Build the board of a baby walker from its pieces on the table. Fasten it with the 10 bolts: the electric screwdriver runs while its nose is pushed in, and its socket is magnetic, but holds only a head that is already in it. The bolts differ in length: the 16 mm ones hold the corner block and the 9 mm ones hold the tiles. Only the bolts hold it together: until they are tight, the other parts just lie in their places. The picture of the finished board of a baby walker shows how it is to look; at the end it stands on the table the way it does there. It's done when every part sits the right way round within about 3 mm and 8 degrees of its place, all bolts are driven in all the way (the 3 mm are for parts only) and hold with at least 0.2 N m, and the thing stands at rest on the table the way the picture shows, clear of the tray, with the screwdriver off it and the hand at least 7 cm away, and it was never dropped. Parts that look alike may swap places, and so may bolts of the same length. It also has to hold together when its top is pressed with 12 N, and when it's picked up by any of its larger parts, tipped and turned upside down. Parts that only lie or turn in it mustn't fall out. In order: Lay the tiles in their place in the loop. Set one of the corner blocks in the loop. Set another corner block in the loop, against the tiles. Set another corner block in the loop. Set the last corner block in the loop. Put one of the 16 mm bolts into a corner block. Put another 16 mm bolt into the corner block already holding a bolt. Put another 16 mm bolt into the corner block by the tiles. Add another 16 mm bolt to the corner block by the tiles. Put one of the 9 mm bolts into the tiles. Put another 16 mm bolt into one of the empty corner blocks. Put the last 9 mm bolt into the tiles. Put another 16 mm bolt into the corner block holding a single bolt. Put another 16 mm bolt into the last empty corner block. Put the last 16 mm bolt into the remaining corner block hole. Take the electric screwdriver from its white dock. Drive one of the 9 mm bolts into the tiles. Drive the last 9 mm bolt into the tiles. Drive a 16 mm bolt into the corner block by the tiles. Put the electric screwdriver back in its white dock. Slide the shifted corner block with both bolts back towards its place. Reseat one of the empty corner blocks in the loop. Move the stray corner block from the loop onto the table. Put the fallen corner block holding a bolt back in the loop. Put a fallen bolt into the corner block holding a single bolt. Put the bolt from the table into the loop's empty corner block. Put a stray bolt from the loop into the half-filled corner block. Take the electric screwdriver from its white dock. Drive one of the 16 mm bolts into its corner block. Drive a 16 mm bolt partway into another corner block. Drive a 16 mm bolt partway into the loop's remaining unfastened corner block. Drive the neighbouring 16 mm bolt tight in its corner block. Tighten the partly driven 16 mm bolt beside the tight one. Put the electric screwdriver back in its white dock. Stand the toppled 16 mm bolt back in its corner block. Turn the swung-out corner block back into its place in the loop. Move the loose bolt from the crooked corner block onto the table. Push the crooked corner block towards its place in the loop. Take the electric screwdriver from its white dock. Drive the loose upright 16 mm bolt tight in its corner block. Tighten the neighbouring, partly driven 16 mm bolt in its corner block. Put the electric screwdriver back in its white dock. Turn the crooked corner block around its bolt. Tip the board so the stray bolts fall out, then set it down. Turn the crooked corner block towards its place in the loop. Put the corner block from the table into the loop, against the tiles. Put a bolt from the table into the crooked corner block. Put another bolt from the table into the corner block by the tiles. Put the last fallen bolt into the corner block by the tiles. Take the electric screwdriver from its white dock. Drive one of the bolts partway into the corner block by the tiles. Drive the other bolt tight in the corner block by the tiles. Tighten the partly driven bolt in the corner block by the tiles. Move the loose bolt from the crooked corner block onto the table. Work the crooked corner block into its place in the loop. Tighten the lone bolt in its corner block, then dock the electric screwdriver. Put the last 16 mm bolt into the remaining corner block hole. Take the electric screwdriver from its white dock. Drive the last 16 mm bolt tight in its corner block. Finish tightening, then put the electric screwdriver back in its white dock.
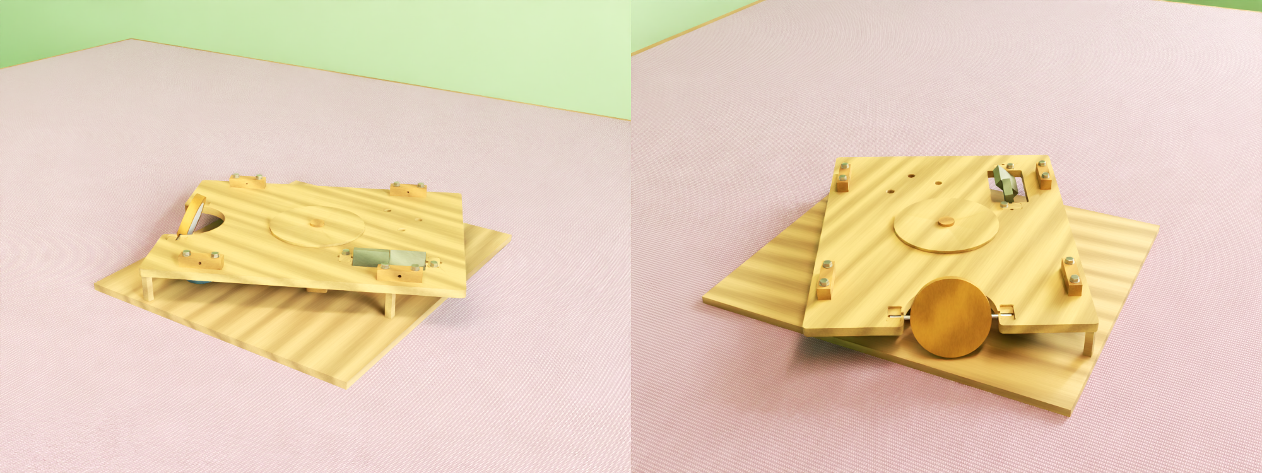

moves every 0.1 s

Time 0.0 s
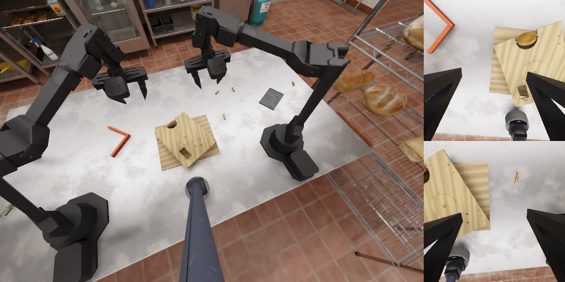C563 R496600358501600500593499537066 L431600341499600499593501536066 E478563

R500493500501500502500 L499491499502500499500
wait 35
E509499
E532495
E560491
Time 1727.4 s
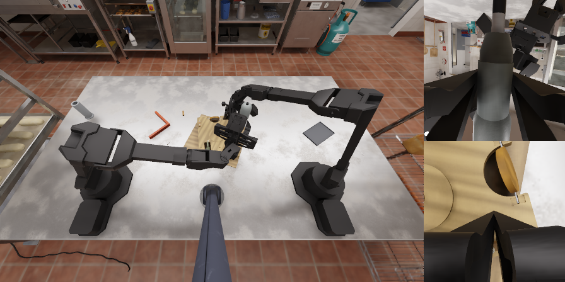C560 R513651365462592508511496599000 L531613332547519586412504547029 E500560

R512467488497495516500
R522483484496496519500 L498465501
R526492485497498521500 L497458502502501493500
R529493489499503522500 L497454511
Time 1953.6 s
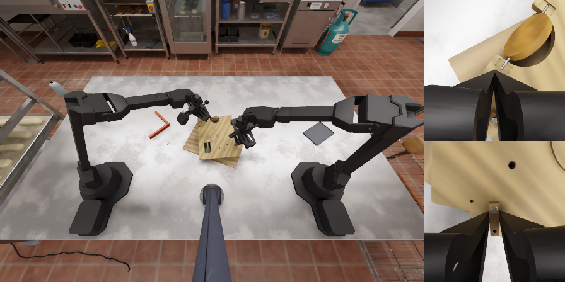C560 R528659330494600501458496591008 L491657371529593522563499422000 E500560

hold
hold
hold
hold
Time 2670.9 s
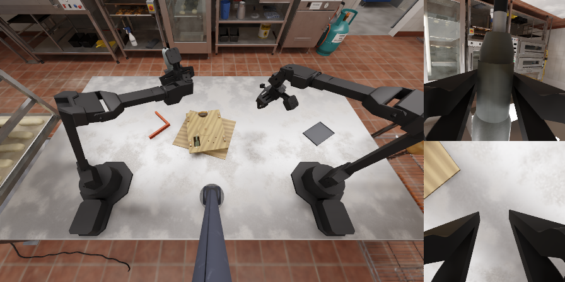C560 R557634370487597518574497567030 L452607403454520586412504452029 E500560

L559490469503513498500
L557490466503513498500
L556489463503513498500
L555488461503513498500
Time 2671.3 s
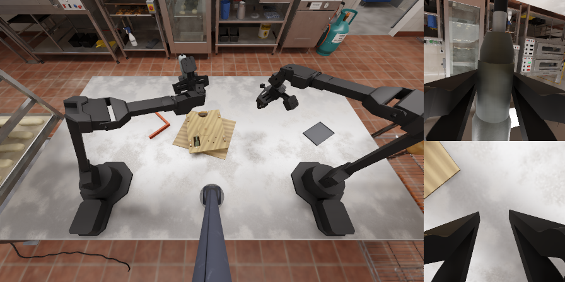C560 R557634370487597518574497567030 L470608393467520592406504465029 E500560

L553488458503512498500
L552488456503512498500
R497491502502499502500 L550489454502512498500
R492492504502498503500 L548490452502513498500
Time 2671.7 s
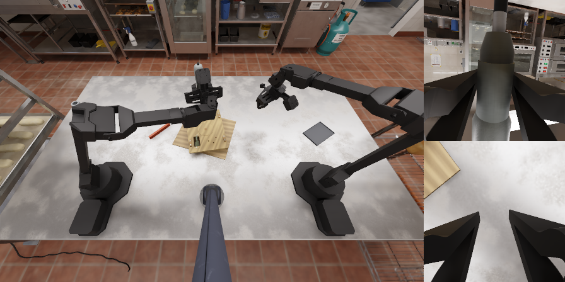C560 R557634370487597518574497567030 L487609379480519596402504479029 E500560

R485494506502496504500 L546491450502513497500
R473495510503492505500 L544490450502513497500
R462496511503488507500 L542489449502512497500
R450496510504484509500 L540489448502512497500
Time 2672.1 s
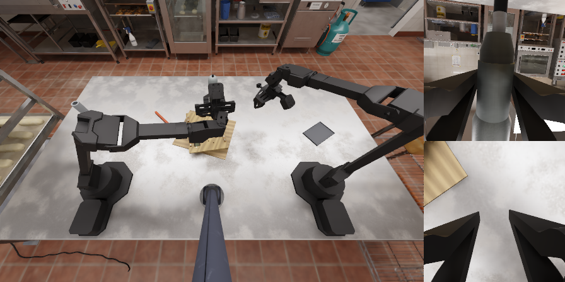C560 R551635372483597518569499573030 L502610363494520598400504493029 E500560

R442497509505482510470 L537489447502512497500
R437498508506481511500 L533489448502511497500
R434498507506480512500 L528490452502510497500
R433499506506480512500 L521494462502508497500
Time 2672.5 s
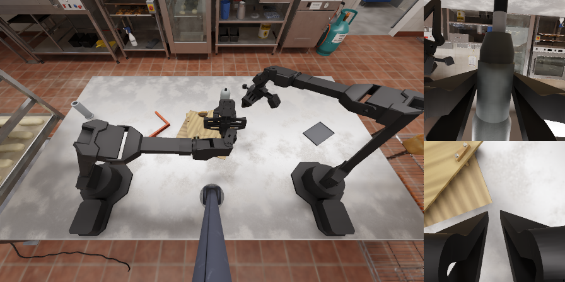C560 R534637373470594516551502586007 L513611346506519598400504506029 E500560

R433499505506481512500 L515497473502506498500
R433499503507482512500 L508499486
R433499502507482513500 L504501494502502498500
R433499499508482513500 L502498499
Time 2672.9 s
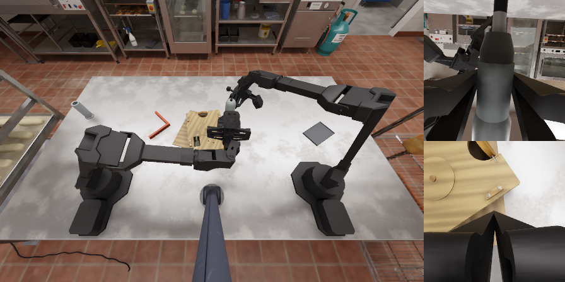C560 R514640374457589513531501595000 L516615339511520597401504511029 E500560

R434501497508482513500
R436503494508483513500
R441508493508485512500
R456517494506489509500
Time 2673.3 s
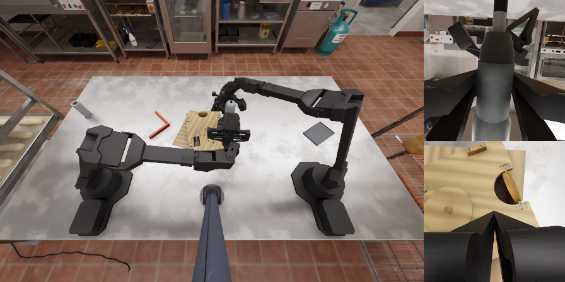C560 R495645372445583509511496599000 L516616339511520597401504511029 E500560

R472524497503494506500
R485522500
R493516503501500503500
R496510503
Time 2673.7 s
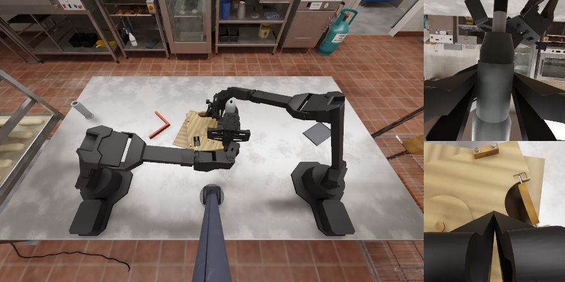C560 R488654370441581507505495600000 L516616339511520597401504511029 E500560

R498507501
R499505500
R500504500500500500500
R500503499
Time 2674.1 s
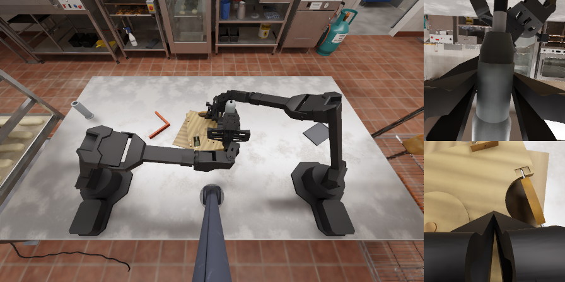C560 R488657370441581508505494600000 L516616339511520597401504511029 E500560

R501504499500500499500
R502507498499500498500
R503509498
hold
R503510497
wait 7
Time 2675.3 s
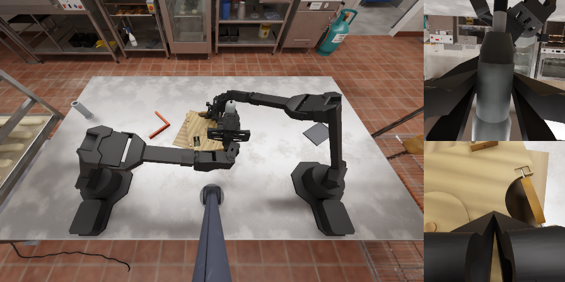C560 R488657370441581508506495600000 L516616339511520597401504511029 E500560

hold
hold
hold
hold
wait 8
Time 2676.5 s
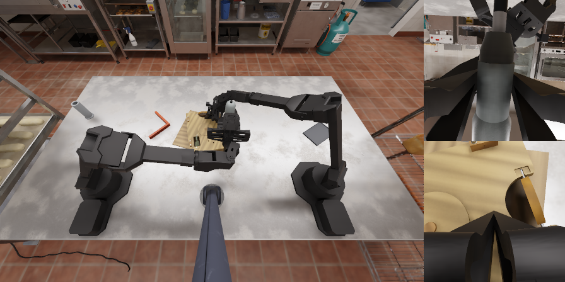C560 R488657370441580508506495600000 L516616339511520597401503511029 E500560

hold
hold
hold
hold
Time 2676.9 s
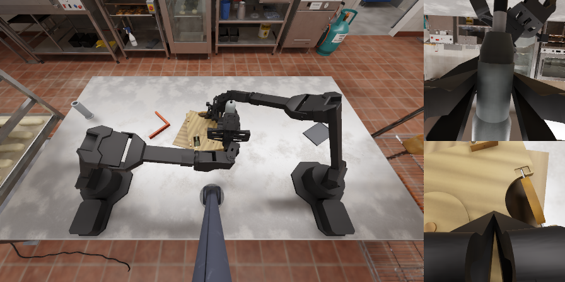C560 R488657370441580508506495600000 L516616339511520597401503511029 E500560

hold
hold
hold
hold
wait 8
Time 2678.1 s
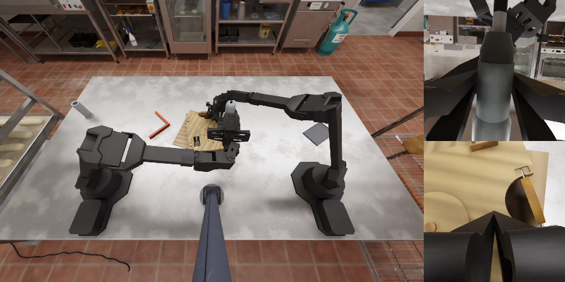C560 R488657370441580508506495600000 L516616339511520597401503511029 E500560

hold
hold
hold
hold
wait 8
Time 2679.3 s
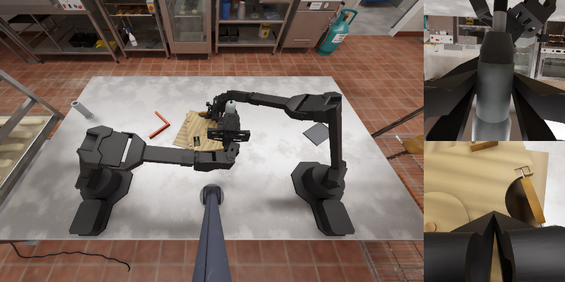C560 R488657370441580508506495600000 L517616339511520597401503511029 E500560

hold
hold
hold
hold
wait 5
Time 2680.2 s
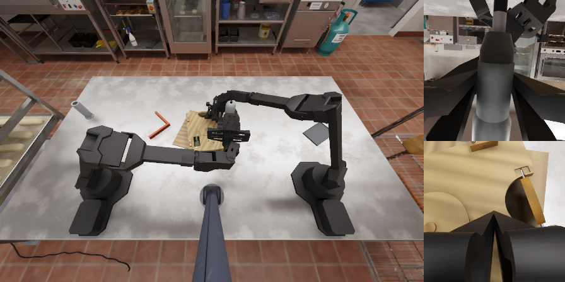C560 R488657370441580508506495600000 L517617339511520597401503511029 E500560

hold
hold
hold
hold
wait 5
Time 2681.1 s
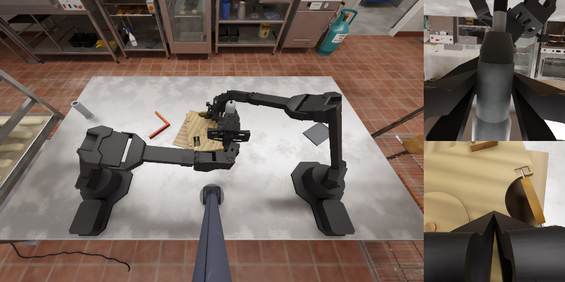C560 R488657370441580508506495600000 L517617339511520597401503511029 E500560

hold
hold
hold
hold
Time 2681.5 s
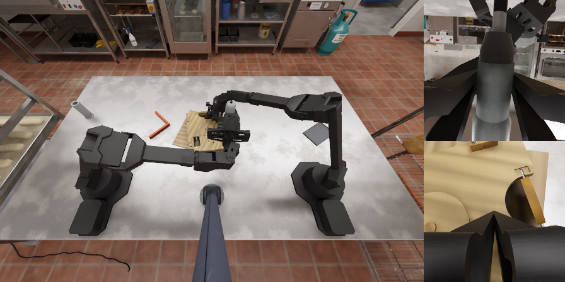C560 R488657370441580508506495600000 L517617339511520597401503511029 E500560

hold
hold
hold
hold
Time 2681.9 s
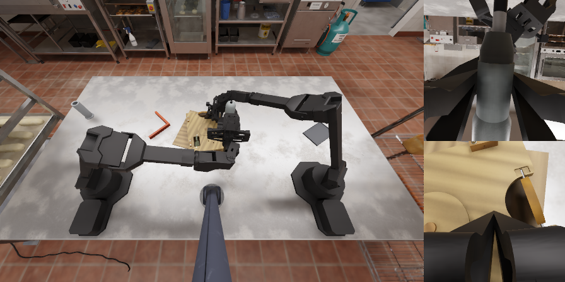C560 R488657370441580508506495600000 L517617339511520597401503511029 E500560

hold
hold
hold
hold
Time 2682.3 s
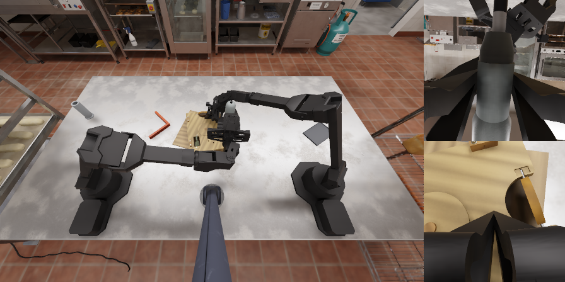C560 R488657370441580508506495600000 L517617339511520597401503511029 E500560

hold
hold
hold
hold
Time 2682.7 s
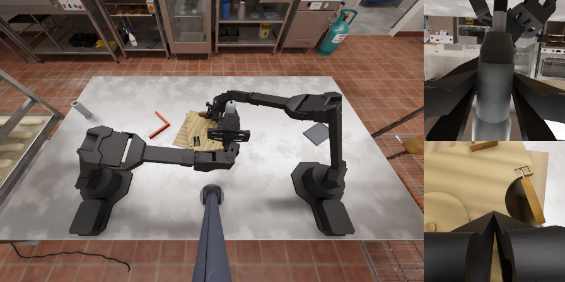C560 R488657370441580508506495600000 L517617339511520597401503511029 E500560

hold
hold
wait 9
L499483502501500495500
L496477504499500493500
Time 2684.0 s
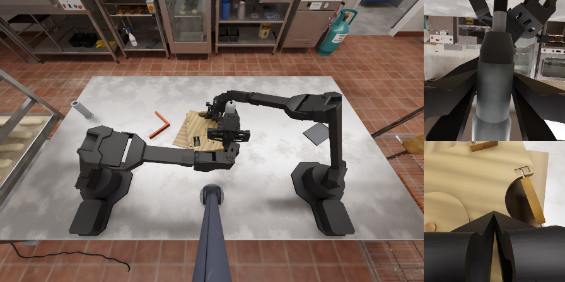C560 R488657370441580508506495600000 L517617339511520597401504511029 E500560

L495475505499500492500
L494474506499500492500
L495476505499500493500
L498484504500500496500
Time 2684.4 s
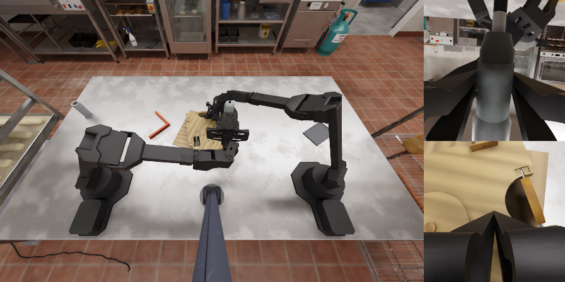C560 R488657370441580508506495600000 L516618340512522597401506511029 E500560

L500489503
L500489502
L500490502
L500491502501500498500
L500491503
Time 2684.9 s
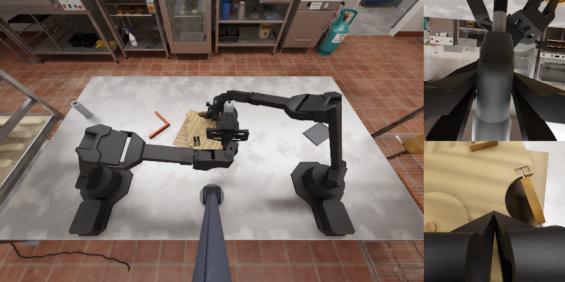C560 R488657370441580508506495600000 L516618340512522597401506511029 E500560

hold
hold
hold
hold
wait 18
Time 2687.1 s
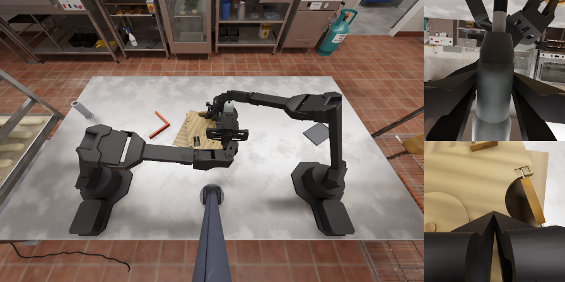C560 R488657370441580508506495600000 L516619340511522597401506510029 E500560

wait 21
L501489501
L502490499
L502491498
L502492498
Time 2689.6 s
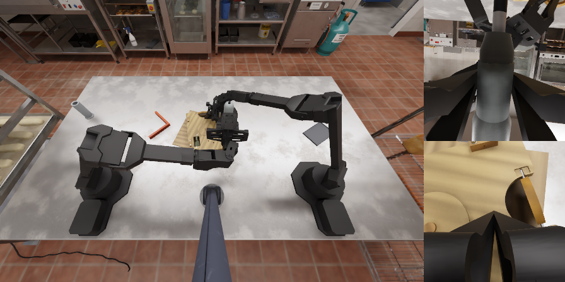C560 R488657370441580508506495600000 L516620340511523597401506510029 E500560

L502491498
L502491498
L501491499
L501490500
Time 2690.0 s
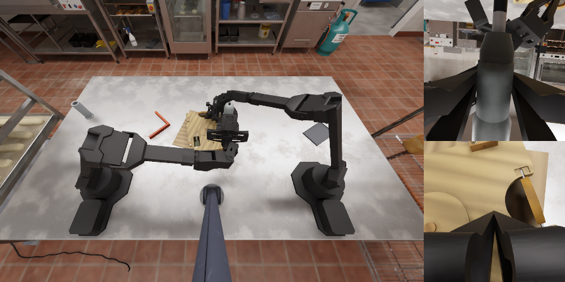C560 R488657370441580508506495600000 L516621340511523597401506510029 E500560

L501490501
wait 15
L501489501
L501490500
L500490499
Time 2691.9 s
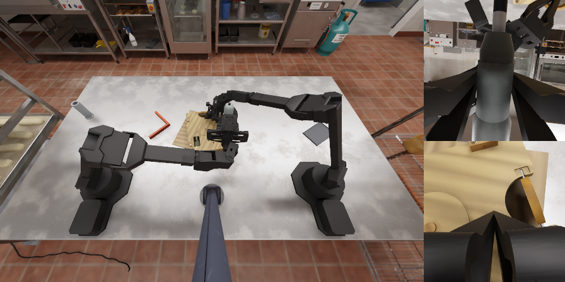C560 R488657370441580508506495600000 L516621340511523597401506510029 E500560

hold
L500491500502501498500
hold
L502490500
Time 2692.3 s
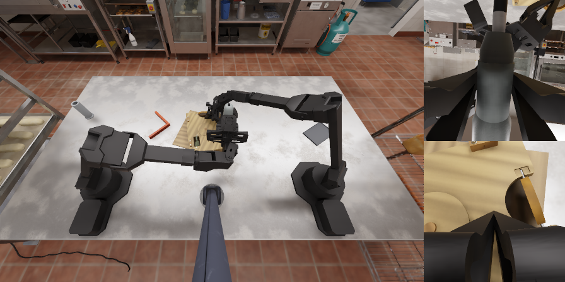C560 R488657370441580508506495600000 L516622340511523597401506510029 E500560

hold
L502490499
hold
hold
hold
L502491499
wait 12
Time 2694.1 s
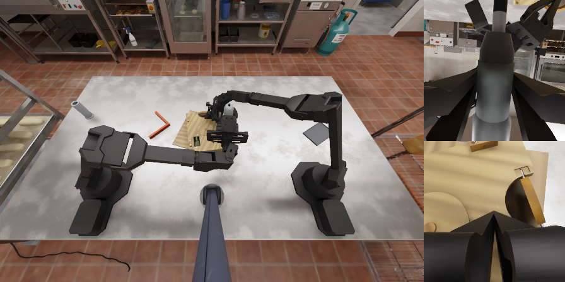C560 R488657370441580508506495600000 L516622340512522597401506511029 E500560

hold
hold
hold
hold
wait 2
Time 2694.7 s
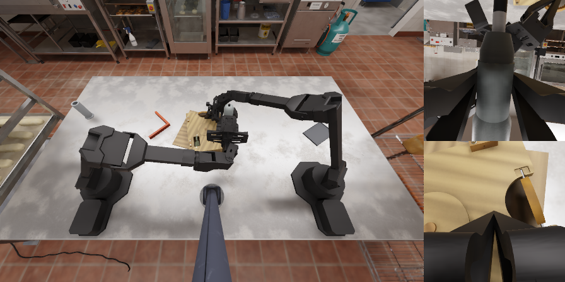C560 R488657370441580508506495600000 L516622340512522597401506511029 E500560

hold
hold
hold
hold
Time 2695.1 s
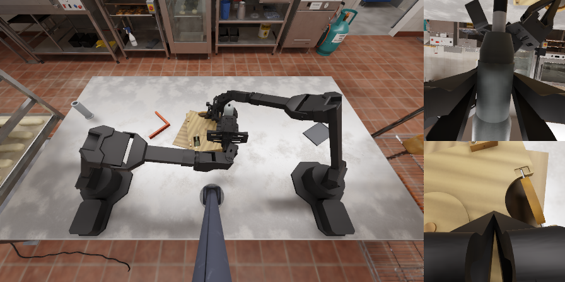C560 R488657370441580508506495600000 L516622340512522597401506511029 E500560

hold
hold
hold
hold
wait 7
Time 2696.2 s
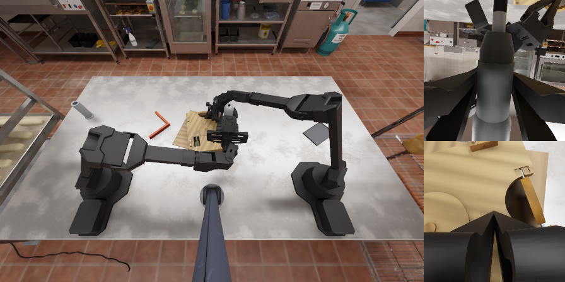C560 R488657370441580508506495600000 L516622340512522597401506511029 E500560

hold
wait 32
L501490500
L500481500501500496500
L500467500501500494500
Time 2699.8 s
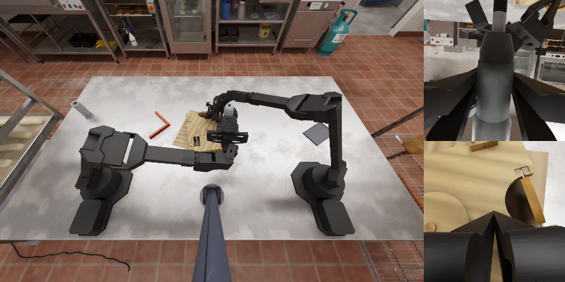C560 R488657370441580508506495600000 L516622340512522597401506511029 E500560

L501462500502505495500
L503462498503512497500
L505463497504519498500
L506466497505522499500
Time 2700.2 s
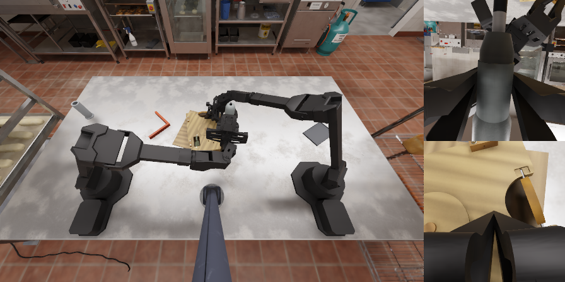C560 R488657370441580508506495600000 L517620339521522595402504520029 E500560

L506469497504521499500
L505470497504519499500
L504470497504517498500
L503470497504515498500
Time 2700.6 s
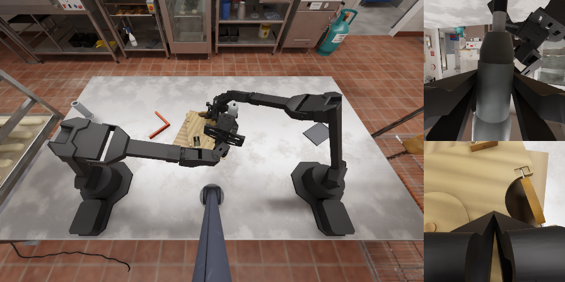C560 R488657370441580508506495600000 L520619337540521589409498541029 E500560

L502470498503512497500
L501471499502508497500
L501476500502505497500
L502485500502503498500
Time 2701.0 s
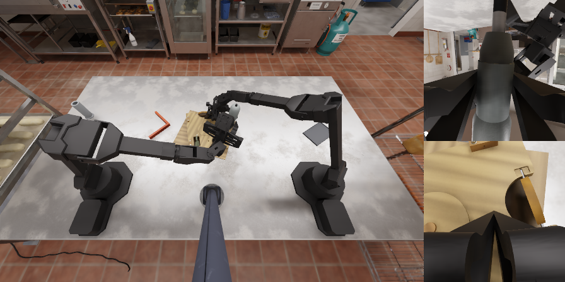C560 R488657370441580508506495600000 L521619337548522585414496550029 E500560

L502488501502502498500
L501488501
L501489501
hold
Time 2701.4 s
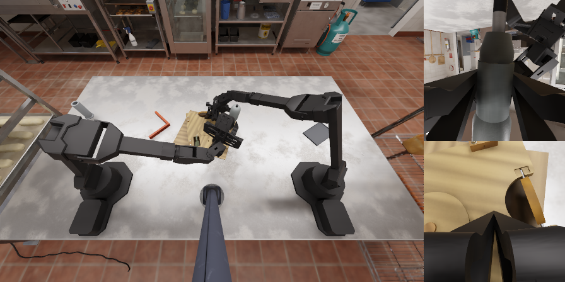C560 R488657370441580508506495600000 L521619336550522584414496552029 E500560

hold
hold
hold
hold
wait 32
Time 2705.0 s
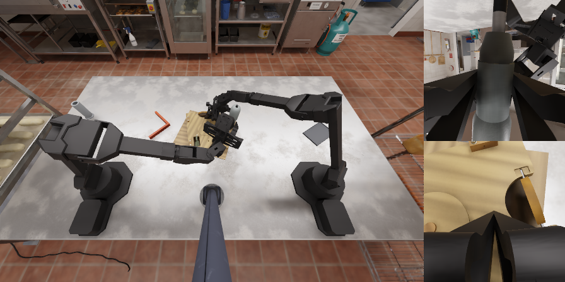C560 R488657370441580508506495600000 L521620336549522584414495552029 E500560

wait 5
L500488502
L500489503
L500490503
L500490503
L500491503
L500492502
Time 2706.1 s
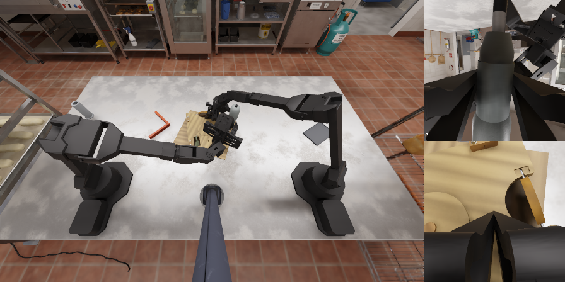C560 R488657370441580508506495600000 L521620337549522584414496551029 E500560

hold
L501492501
hold
hold
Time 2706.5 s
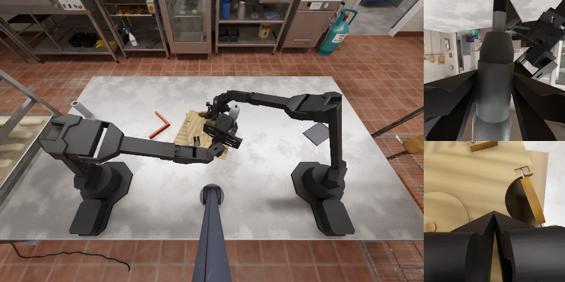C560 R488657370441580508506495600000 L521621337549522584414496551029 E500560

hold
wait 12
L501490501
hold
L501491501
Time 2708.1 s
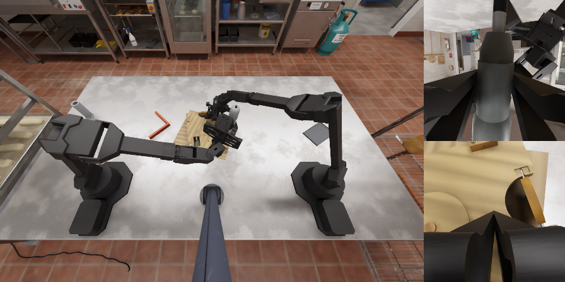C560 R488657370441580508506495600000 L521621337550522584414496551029 E500560

L500492501
L500492501
L500492501
L501492501
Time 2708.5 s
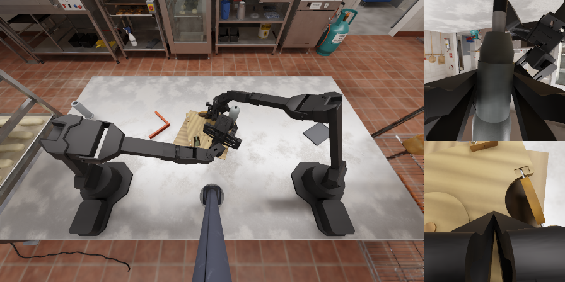C560 R488657370441580508506495600000 L521622337550522584414496552029 E500560

hold
L501492502
hold
hold
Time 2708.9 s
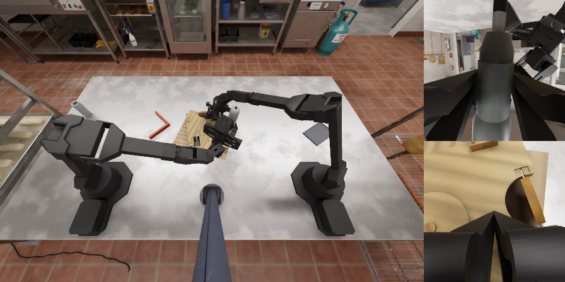C560 R488657370441580508506495600000 L521622337550522584415496552029 E500560

hold
hold
hold
hold
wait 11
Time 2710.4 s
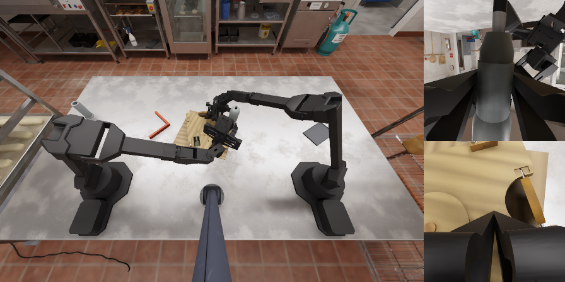C560 R488657370441580508506495600000 L521622337550521584415495552029 E500560

hold
hold
hold
hold
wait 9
